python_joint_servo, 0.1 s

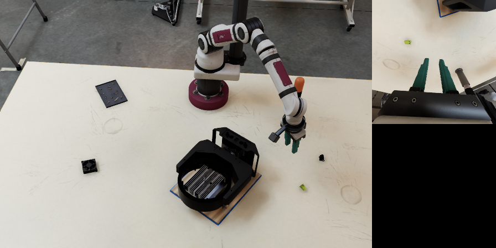R joints -33 45 74 -8 79 -121, 366 300 136, -20 14 -97, -81 -57 9, 27. Camera 1338 30 1267, -68 -6 -73, -9 100 0
arm.servo_j([-0.571, 0.784, 1.292, -0.144, 1.385, -2.106])
arm.gripper.move(0.027)

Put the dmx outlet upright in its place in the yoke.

arm.servo_j([-0.639, 0.909, 1.168, -0.093, 1.399, -2.343])
